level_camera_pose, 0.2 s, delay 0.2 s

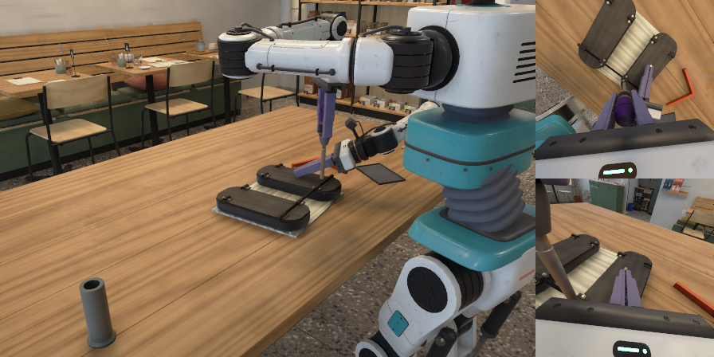R 94 506 1205, -88 44 18, 19 0 98, 2. L 150 352 1119, -1 100 0, -22 0 98, 32. Base. Camera 565, 0 40 92, 100 0 0
R523626551412544518519500598002 L538588530499600500478500598032 B500500500

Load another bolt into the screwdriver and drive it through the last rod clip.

R524628551413545518520500598000 L534578535499600500501500600000
